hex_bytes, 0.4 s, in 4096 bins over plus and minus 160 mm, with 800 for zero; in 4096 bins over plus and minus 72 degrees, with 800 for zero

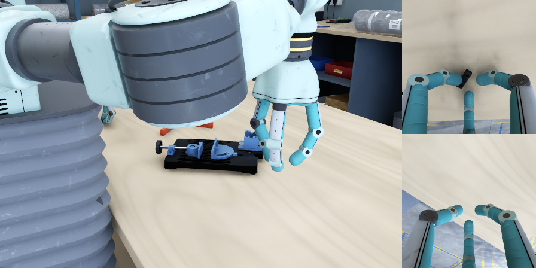R 119 239 553, -1 100 0, 60 1 -80, 25, tips 0 -21 147, 18 10 146, -18 10 146. L -346 430 1306, 0 100 0, 81 0 -59, 28, tips 0 22 133, 19 -11 133, -19 -11 133. Base. Camera 438, 0 34 94, 100 1 0

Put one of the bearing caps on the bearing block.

800800800800800800D2A8008008008008008008008008008337E180E800800800CC9800800800800800800800800800800800800
